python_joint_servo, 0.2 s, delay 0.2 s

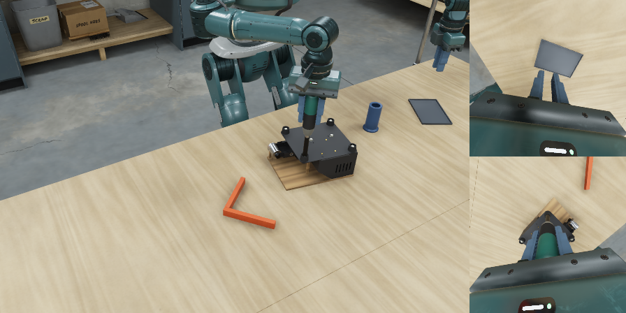R joints 90 31 -83 59 -94 97 -107, 598 -253 211, 0 0 -100, -71 -70 0, 30. L joints 83 57 -84 88 86 -90 95, 501 346 150, 0 0 -100, 90 -43 0, 16. Torso joints 369. Base. Camera 1260 -852 794, -67 40 -63, 51 86 0
right.servo_j([1.575, 0.548, -1.446, 1.033, -1.635, 1.685, -1.864])
right.gripper.move(0.030)
left.servo_j([1.443, 1.001, -1.470, 1.533, 1.502, -1.565, 1.661])
left.gripper.move(0.016)
torso.move(0.369)
base.move(0.000, 0.000, 0.000)

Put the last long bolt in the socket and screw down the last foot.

right.servo_j([1.561, 0.556, -1.446, 1.041, -1.632, 1.672, -1.864])
right.gripper.move(0.000)
left.servo_j([1.444, 0.998, -1.470, 1.529, 1.502, -1.567, 1.660])
